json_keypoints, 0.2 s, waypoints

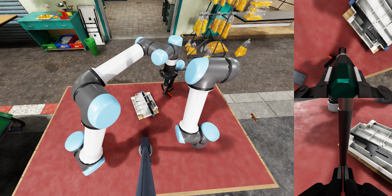R 457 -207 111, -72 42 -55, 50 87 1, 2. L 440 -193 309, -3 0 -100, 39 92 -2, 33. Camera -89 -5 852, 56 -4 -83, -6 -100 0
{"right": {"points": [543.7, -257.8, 177.1, 451.9, -216.7, 110.7, 462.8, -198.0, 110.8]}, "left": {"points": [443.7, -192.8, 428.6, 450.1, -168.8, 308.2, 429.4, -217.6, 309.0]}}

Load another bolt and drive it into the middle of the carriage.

{"right": {"points": [543.9, -258.6, 177.6, 452.8, -216.3, 111.2, 462.9, -198.9, 111.4]}, "left": {"points": [443.6, -192.2, 427.6, 442.3, -183.4, 307.5, 437.4, -203.0, 307.8]}}
